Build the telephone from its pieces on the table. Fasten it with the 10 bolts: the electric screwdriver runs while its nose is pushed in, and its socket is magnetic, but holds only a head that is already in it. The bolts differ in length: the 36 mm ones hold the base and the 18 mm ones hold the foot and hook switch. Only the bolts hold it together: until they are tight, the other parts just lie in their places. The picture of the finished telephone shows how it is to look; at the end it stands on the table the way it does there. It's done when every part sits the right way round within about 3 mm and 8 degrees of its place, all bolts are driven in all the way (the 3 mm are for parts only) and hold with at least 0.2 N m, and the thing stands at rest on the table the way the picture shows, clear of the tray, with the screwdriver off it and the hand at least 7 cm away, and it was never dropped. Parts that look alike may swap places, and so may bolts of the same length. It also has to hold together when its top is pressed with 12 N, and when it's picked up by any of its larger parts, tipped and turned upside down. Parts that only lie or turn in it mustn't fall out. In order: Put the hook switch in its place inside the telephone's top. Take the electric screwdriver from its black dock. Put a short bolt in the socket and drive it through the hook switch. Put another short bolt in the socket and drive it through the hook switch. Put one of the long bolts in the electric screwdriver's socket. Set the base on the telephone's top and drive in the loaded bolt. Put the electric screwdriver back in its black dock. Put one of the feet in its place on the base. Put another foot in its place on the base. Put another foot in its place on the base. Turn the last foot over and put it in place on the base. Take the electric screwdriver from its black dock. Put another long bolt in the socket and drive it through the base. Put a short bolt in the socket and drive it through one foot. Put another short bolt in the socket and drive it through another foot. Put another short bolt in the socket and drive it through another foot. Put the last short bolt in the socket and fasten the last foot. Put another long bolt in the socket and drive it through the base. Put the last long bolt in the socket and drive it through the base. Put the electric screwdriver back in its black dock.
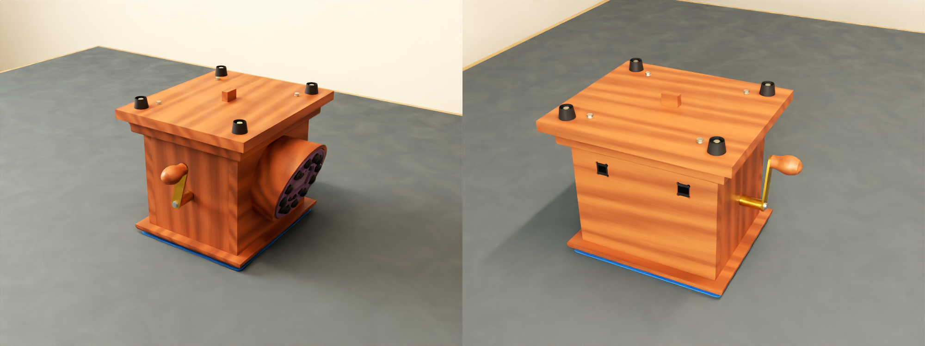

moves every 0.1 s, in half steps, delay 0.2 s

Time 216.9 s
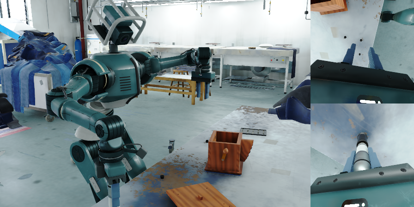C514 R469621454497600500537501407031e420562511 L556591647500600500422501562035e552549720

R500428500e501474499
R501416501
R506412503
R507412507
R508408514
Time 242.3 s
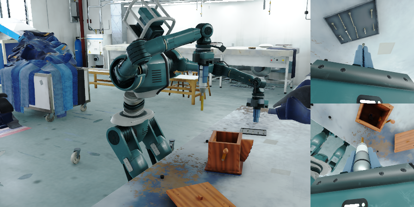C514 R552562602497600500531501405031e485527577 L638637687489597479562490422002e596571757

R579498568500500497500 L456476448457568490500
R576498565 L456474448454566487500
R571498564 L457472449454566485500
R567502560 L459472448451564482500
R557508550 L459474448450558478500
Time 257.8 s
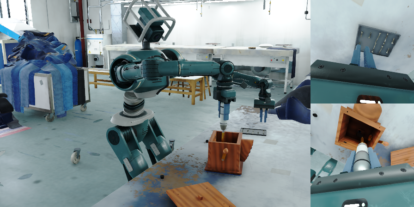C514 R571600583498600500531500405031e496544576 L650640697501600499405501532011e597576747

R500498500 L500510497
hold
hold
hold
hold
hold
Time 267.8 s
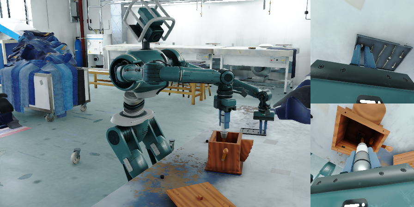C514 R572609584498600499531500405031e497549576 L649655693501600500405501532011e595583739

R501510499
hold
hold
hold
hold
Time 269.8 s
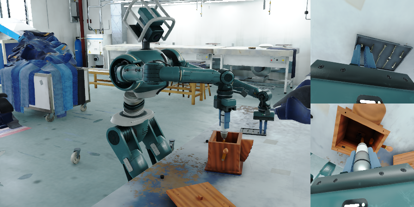C514 R572609584498600500531500405031e497549576 L649655693501600500405501532011e595583739

hold
R501510499
hold
R499510501
hold
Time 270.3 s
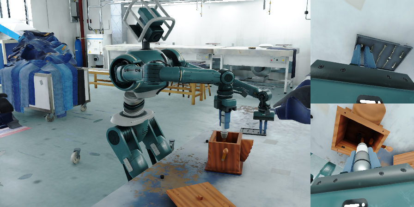C514 R572609583498600500531500405031e498549576 L649655693501600500405501532011e595583739

R496510502
R494510500
hold
R496510499
R497510497
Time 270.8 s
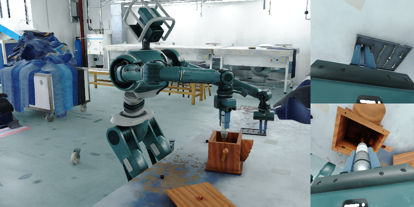C514 R572609584499600499531500405031e497549576 L649655693501600500405501532011e595583739

hold
R498512496
hold
R500510497
R501510499
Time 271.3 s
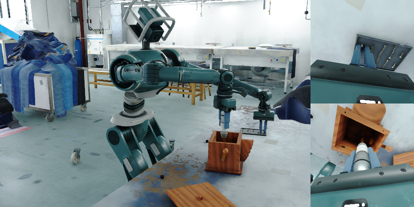C514 R572609583498600500531500405031e497549576 L649655693501600500405501532011e595583739

hold
hold
hold
hold
hold
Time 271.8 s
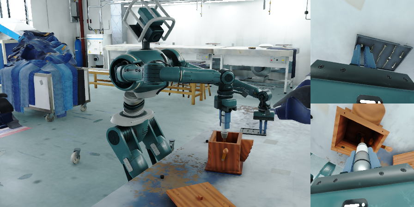C514 R572609583498600500531500405031e498549576 L649655693501600500405501532011e595583739

hold
R497510500
R499510501
hold
R497510503
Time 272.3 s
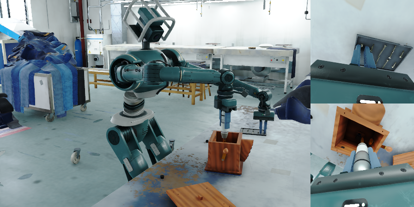C514 R572609583498600500531500405031e498549576 L649655693501600500405501532011e595583739

hold
hold
R496510499
R494510497
hold
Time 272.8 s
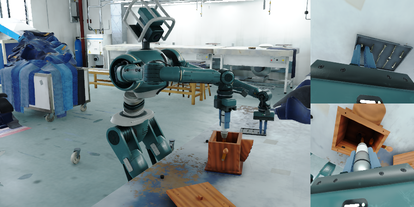C514 R572609584498600499531500405031e498549576 L649655693501600500405501532011e595583739

R497510497
R498510496
hold
R500510497
R501510499
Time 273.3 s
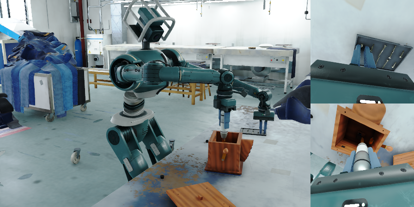C514 R572609583498600500531500405031e497549576 L649655693501600500405501532011e595583739

R504508501
R503498503
R502496504
hold
R499498504
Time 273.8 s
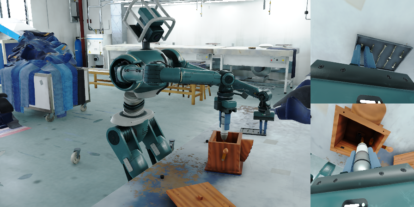C514 R572611583497600500531500405031e498550576 L649655693501600500405501532011e595583740

R497498503
R497498500
hold
R500500497
R500500497
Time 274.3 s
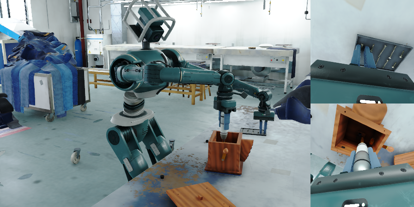C514 R571611584498600500531500405031e498550576 L649655693501600500405501532011e595583740

R501498496
hold
R504498498
hold
hold
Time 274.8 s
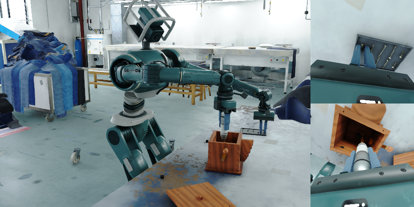C514 R572611583498600500531501405031e498550576 L649655693501600500405501532011e595583739

hold
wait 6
L500502500500500500497
R499498501 L500502500500500500508
L500502500500500500497
hold
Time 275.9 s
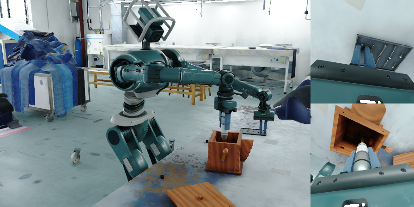C514 R572611583498600500531500405031e498550576 L649655693501600500405501532007e595583739

hold
hold
hold
R499500501
R499502501
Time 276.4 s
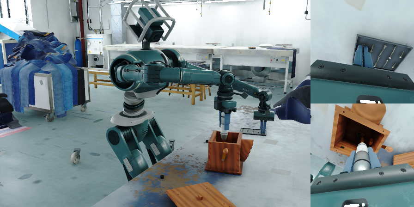C514 R572611583498600500531500405031e498550576 L649655692501600500405501532002e595583739

R499508501
R501512501
R501516501
R500516500e501500501
R500516500
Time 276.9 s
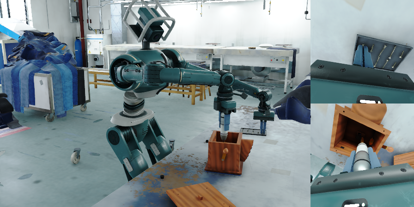C514 R572612583498600499531500405031e498550576 L649655693501600500405501532002e595583739

R503514500
L500498500
R500514500 L501490501
L503478500
L500466497
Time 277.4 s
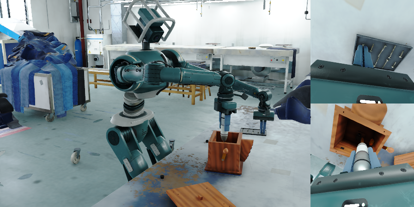C514 R572612584497600500531501405031e498550576 L649655693501600500405501532002e595583740

R497514497 L494456492496500502500
L487448485492500503500
R496514499 L478448474485502508500
L465452459475502512500
L448454441464504515500
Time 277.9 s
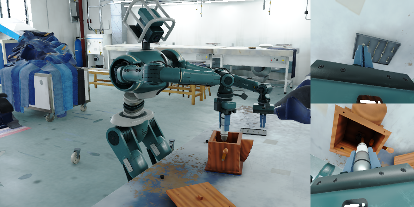C514 R572612584498600499531500405031e498550576 L647644691500600496405501532002e596580744

R499516499 L435456426457504520500
R500516500 L431458419453504521500
L428456416448504523500
L429456420448504523500
L431456424450504521500
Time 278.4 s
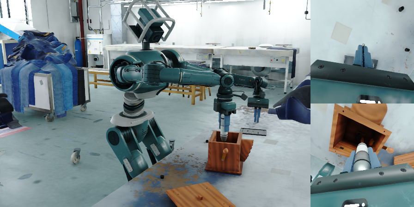C514 R572613583498600499531500405031e498550576 L632632673484591461407499536002e595581751

L430454423450504521500
L428448419447504522500
L428448416446504523500
R501514501 L425450416447504524500
L427452420448504523500
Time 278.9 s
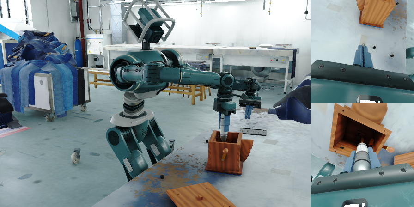C514 R571612583497600499531500405031e498550576 L613620653467559427408499540002e592590754

R500514500 L431454427451504520500
L446462441460504517500
R500514500 L459470456469504512500
L475480471479502508500
R500514500 L484488482486500506500
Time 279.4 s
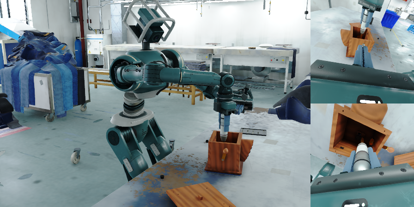C514 R571613583497600499531500405031e498550576 L596608635457518412410500544002e585604748

L493496490
hold
R500514500 L500500500
hold
hold
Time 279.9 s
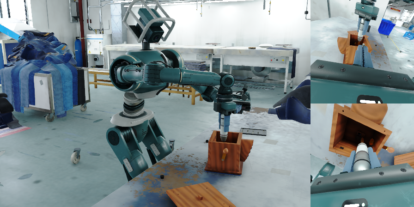C514 R571613583497600499531500405031e498550576 L593606631456509411410500544002e582608744

R500514500 L501502499
hold
hold
R501514501
hold
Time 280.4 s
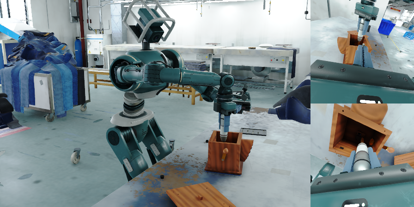C514 R571613583497600499531500405031e498550576 L593606631456509411410500544002e582608745

hold
R500514500
hold
hold
R500514500
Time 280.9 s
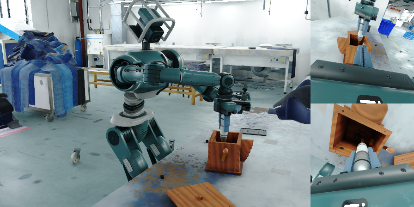C514 R571613583497600499531500405031e498550576 L593606631456509411410500544002e582608745

hold
hold
R500514500
hold
R500514500
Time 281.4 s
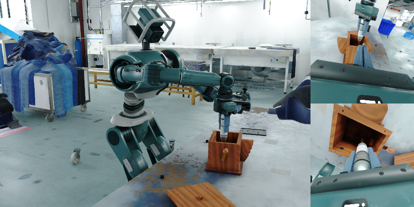C514 R571613583497600499531500405031e498550576 L593606631456509411410500544002e582608745

hold
hold
R501514499
hold
R500514500
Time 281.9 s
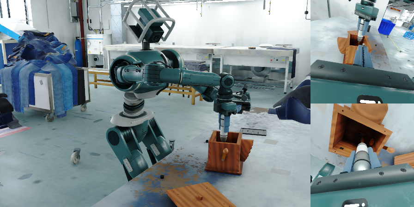C514 R571614583497600499531500405031e498550576 L593606631456509411410500544002e582608745

hold
hold
hold
hold
hold
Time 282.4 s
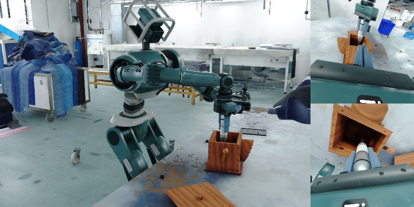C514 R571614583497600499531500405031e498550576 L593606631456509411410500544002e582608745

hold
hold
hold
hold
hold
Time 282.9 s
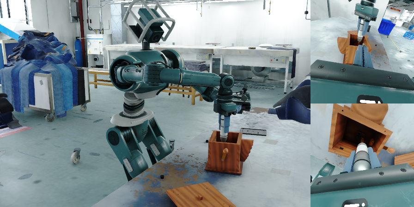C514 R571614583497600499531500405031e498550576 L593606631456509411410500544002e582608745

hold
hold
R500512500
R500514500
hold
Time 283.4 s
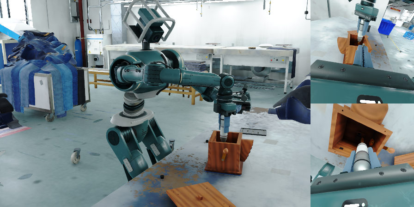C514 R571614583497600499531500405031e498550576 L593606631456510411410500544002e582608745

hold
hold
hold
hold
hold
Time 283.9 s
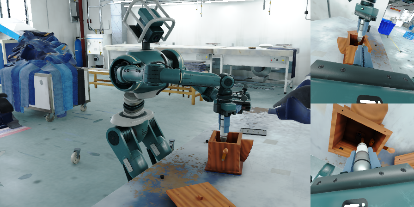C514 R571614583497600499531500405031e498550576 L593606631456509411410500544002e582608745

hold
R500510500
R500508500
R500502500
R500494500
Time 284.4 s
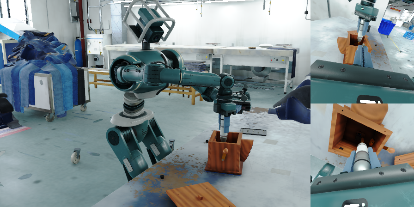C514 R571614583497600499531500405031e498550576 L593606631456510411410500544002e582608745

R500480500
R500462500
R501438501
R501428501
R501424501
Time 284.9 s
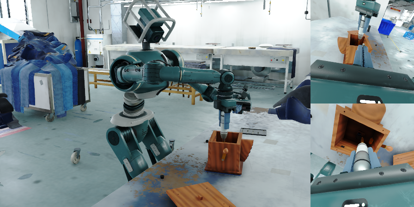C514 R571608583498600500531501405031e497549576 L593606631456510411410500544002e582608745

R499420501
R497418500
R500412500
R501408501
R502410507
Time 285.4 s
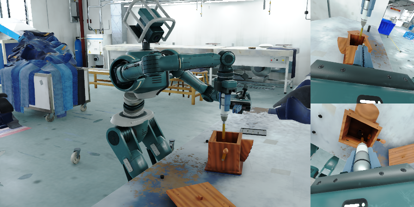C514 R571588583498600500531500405031e497541578 L593606631456510411410500544002e582608745

R506416514e513458521
R512432525
R521446545
R532460563
R541472582
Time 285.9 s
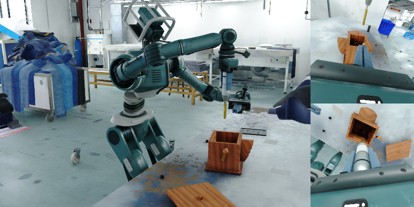C514 R573567587498600500531501405031e500531583 L593606631456509411410500544002e582607745

R546486595
R546494595
R543498592
R541500588
R541502585
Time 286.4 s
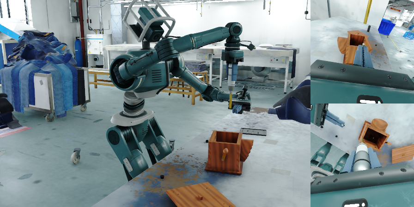C514 R584562609497600500531500405031e512527594 L593606631456510411410500544002e582607745

R535508574
R526512557
R517514538
R509514522
R505512513
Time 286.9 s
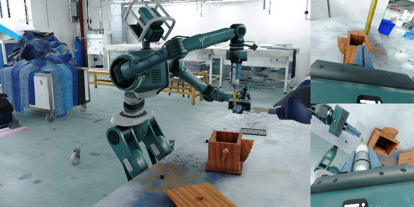C514 R593564628498600500531500405031e523527608 L593606631456510411410500544002e582607745

R502508507
R500504503
hold
hold
hold
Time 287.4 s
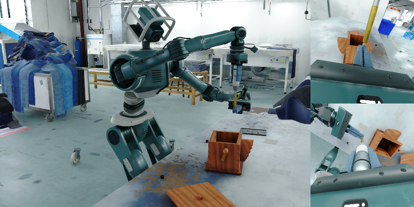C514 R594567631498600500531500405031e524529610 L593606631456510411410500544002e582607745

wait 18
R500500500
R501506499
R501512499
R500514497
R499514499
R500516500 L500496500
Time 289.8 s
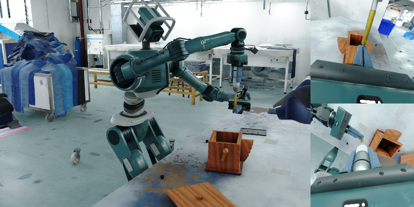C514 R594569631498600500531500405031e524529609 L593606631456510411410500544002e582607745

R500516500
R500514500
hold
R500508500
hold
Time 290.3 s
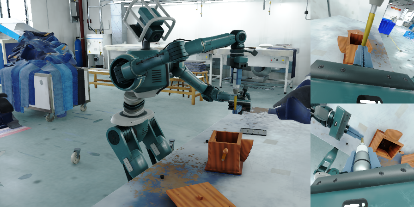C514 R594571630498600500530501405031e524530608 L593607631456510411410500544002e582607745

hold
R500502500
R500496500
R501494501
hold
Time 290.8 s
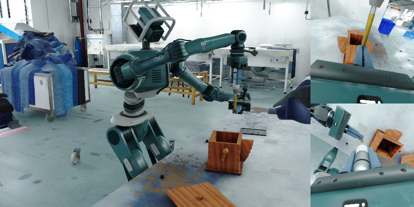C514 R594570630498600500531501405031e524530608 L593606631456510411410500544003e582607745

hold
R500502500
hold
hold
hold
hold
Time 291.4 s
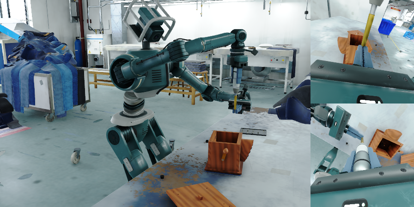C514 R594570630497600500531500405031e524530609 L593606631456510411410500544002e582607745

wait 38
L500498500499500501512
hold
hold
hold
hold
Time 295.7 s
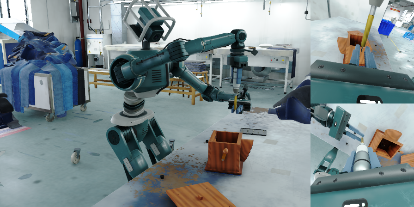C514 R594570630498600500531500405031e524530609 L593605631456509411410500544014e582607744

hold
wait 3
R500494500
R499490499
R494482495 L499500501
R488478483 L500500506
